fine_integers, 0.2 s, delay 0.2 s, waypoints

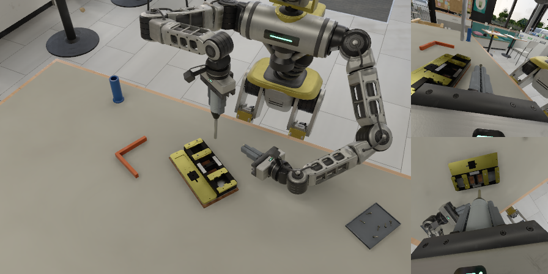R 409 -90 1044, 0 0 -100, -50 -87 0, 38. L 383 10 867, -34 -93 -12, -94 34 0, 2. Base. Camera 1163 249 1799, -61 -30 -74, -45 89 0
40923,-8972,104360,30325,-8138,85,3763,38340,957,86735,10199,-14608,9027,172,0,0,0

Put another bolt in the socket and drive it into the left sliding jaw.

39585,-4948,105360,30302,-8135,8,2764,38298,1017,86680,10201,-14609,9029,0,-3,1,2
